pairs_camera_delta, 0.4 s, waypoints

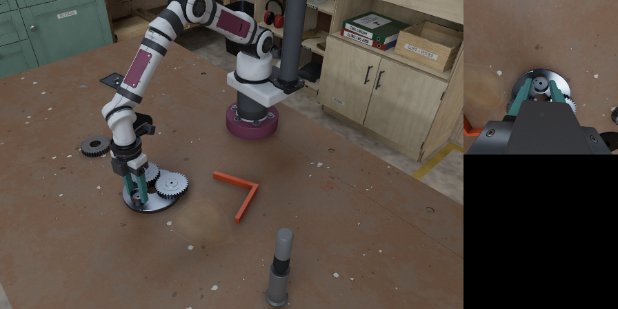R -239 100 988, 0 76 65, -83 -37 43, 37. Camera 758, 0 -76 -65

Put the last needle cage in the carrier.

position x=-1 y=+8 z=+7 rotation rx=-0.1 ry=+0.0 rz=+0.0 grip=-36
